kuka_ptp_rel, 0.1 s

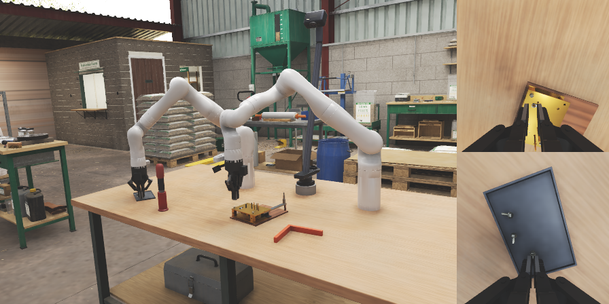R joints -29 51 12 83 -13 47 -92, 506 -657 789, 0 0 -100, -67 75 0, 3. L joints 67 52 44 76 -37 67 -122, 462 -76 867, -2 -1 -100, -97 -22 2, 13. Camera 1568 829 1297, -75 -63 -18, -64 77 -5

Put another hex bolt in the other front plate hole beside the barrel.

R: PTP_REL {A1 0.06, A2 -0.81, A3 0.19, A4 -0.01, A5 0.13, A6 0.83, A7 -0.02}
R: GRIP(0.0)
L: PTP_REL {A1 -0.61, A2 -0.44, A3 -0.18, A4 -0.78, A5 -0.03, A6 1.13, A7 0.06}
